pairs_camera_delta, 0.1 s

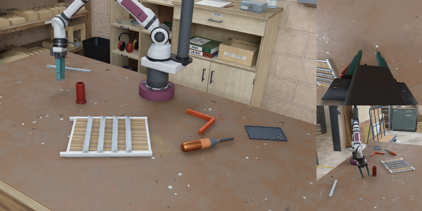R -449 -131 1545, -5 97 23, 4 -23 97, 44. Camera 690, 6 -89 -46

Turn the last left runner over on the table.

position x=+2 y=-27 z=+49 rotation rx=+3.8 ry=+1.1 rz=+1.6
